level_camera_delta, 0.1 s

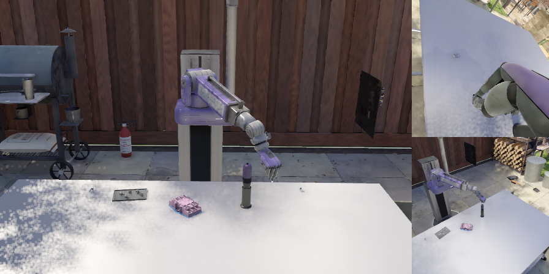R 293 811 1659, -6 99 10, 69 11 -72, 0, tips 16 44 121, 17 56 121, 7 33 73, -8 30 65, -16 31 59. Base. Camera 877, 0 35 94, 100 0 0

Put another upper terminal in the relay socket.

R457480502510530504500t501508497i500496499m500499500r500500499l501500501
